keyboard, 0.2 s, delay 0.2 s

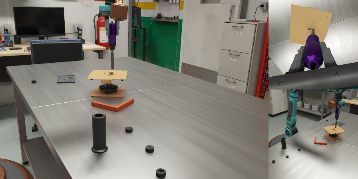R -99 109 1247, 0 100 0, 91 0 41, 34. Base. Camera 398, 1 29 96, 100 -2 0

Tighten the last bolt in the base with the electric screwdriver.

> f5 x10
